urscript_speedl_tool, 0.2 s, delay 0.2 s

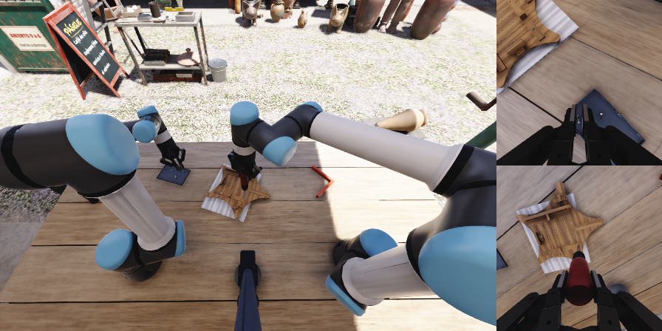R -14 607 401, -1 100 -2, 82 0 -57, 34. L -337 764 549, 27 91 -32, -86 8 -51, 8. Camera 855, 0 81 59, 100 0 0

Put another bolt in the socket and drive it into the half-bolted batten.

speedl(in_tool([0.000, 0.000, 0.000, 0.00, 0.00, 0.00]), a=5) # right
rq_move(255) # right
speedl(in_tool([-0.046, 0.064, 0.036, -0.15, -0.66, 0.13]), a=5) # left
rq_move(228) # left
